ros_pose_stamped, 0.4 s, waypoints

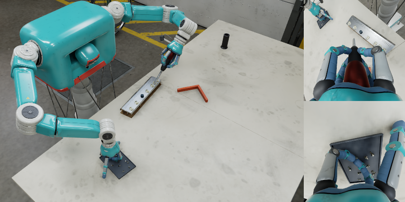R 501 -254 -2, 0 0 -100, 91 41 0, 0, tips 0 -6 108, 94 0 111, 0 5 108, -94 0 110. L 433 233 222, -14 -62 -78, -99 6 13, 22, tips 0 18 120, 18 0 120, 0 -17 119, -18 0 120. Base. Camera 1098 -713 1091, -45 56 -70, 78 63 0
right_pose: {position: {x: 0.5013, y: -0.2542, z: -0.0015}, orientation: {x: 0.541, y: 0.841, z: 0.002, w: 0.002}}
right_gripper: {position: 0.0000}
right_thumb: {thumb_x: 0.0000, thumb_y: -0.0065, thumb_z: 0.1076}
right_index: {index_x: 0.0938, index_y: 0.0000, index_z: 0.1105}
right_middle: {middle_x: 0.0000, middle_y: 0.0054, middle_z: 0.1076}
right_ring: {ring_x: -0.0942, ring_y: 0.0000, ring_z: 0.1103}
left_pose: {position: {x: 0.4326, y: 0.2326, z: 0.2221}, orientation: {x: 0.662, y: -0.670, z: 0.179, w: 0.283}}
left_gripper: {position: 0.0219}
left_thumb: {thumb_x: 0.0000, thumb_y: 0.0184, thumb_z: 0.1201}
left_index: {index_x: 0.0175, index_y: 0.0000, index_z: 0.1196}
left_middle: {middle_x: 0.0000, middle_y: -0.0169, middle_z: 0.1194}
left_ring: {ring_x: -0.0179, ring_y: 0.0000, ring_z: 0.1200}
base: {forward: 0.0000, left: 0.0000, turn_left: 0.000}

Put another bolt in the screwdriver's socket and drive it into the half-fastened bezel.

right_pose: {position: {x: 0.4964, y: -0.2506, z: -0.0127}, orientation: {x: 0.541, y: 0.841, z: -0.001, w: -0.003}}
right_thumb: {thumb_x: 0.0000, thumb_y: -0.0004, thumb_z: 0.1049}
right_index: {index_x: 0.0881, index_y: 0.0000, index_z: 0.1151}
right_middle: {middle_x: 0.0000, middle_y: -0.0045, middle_z: 0.1009}
right_ring: {ring_x: -0.0884, ring_y: 0.0000, ring_z: 0.1150}
left_pose: {position: {x: 0.4754, y: 0.1743, z: 0.2246}, orientation: {x: 0.642, y: -0.649, z: 0.224, w: 0.341}}
left_gripper: {position: 0.0072}
left_thumb: {thumb_x: 0.0000, thumb_y: -0.0005, thumb_z: 0.1082}
left_index: {index_x: -0.0085, index_y: 0.0050, index_z: 0.1016}
left_middle: {middle_x: 0.0010, middle_y: 0.0061, middle_z: 0.1044}
left_ring: {ring_x: 0.0080, ring_y: 0.0050, ring_z: 0.1031}
base: {forward: -0.0001, left: 0.0000, turn_left: 0.000}
